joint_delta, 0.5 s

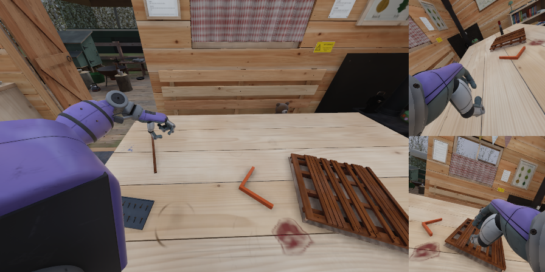R joints 121 94 -100 116 137 -27 -35, 471 -273 231, 20 52 -83, 82 37 43, 22, tips 15 28 124, 23 65 125, 7 65 125, -10 40 66. L joints 13 67 30 86 108 -70 -49, 435 478 144, 11 -23 -97, -84 50 -21, 13, tips 18 -27 107, 17 -66 108, 7 -44 74, -10 -41 66. Torso joints 385. Base. Head 38 38. Camera 168 53 517, 62 49 -62, 62 -79 0

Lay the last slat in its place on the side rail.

R500500500500500500500499t500500500m500500500r500500500 L642538339257485470291501t500500500m500500499r500500500 B500500500
